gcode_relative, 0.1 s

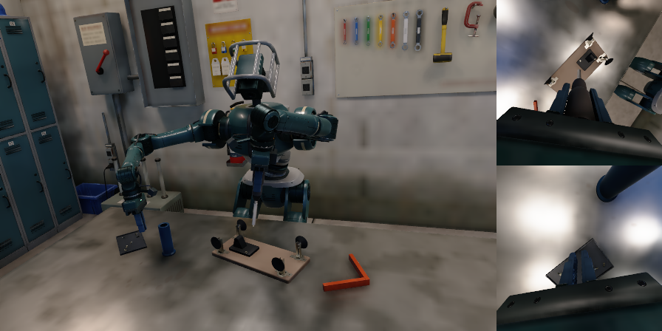R 530 -313 60, 7 15 -99, 93 35 12, 10. L 574 181 283, -11 -23 -97, -95 -26 17, 36. Base. Camera 1493 541 677, -87 -36 -32, -35 93 -10

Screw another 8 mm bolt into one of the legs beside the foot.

T1 G91 G1 X8.2 Y-15.5 Z-4.7 A-2.3 B0.9 C4.2 S9.8
T2 G91 G1 X8.2 Y21.1 Z1.3 A2.3 B-0.6 C2.5 S0.0
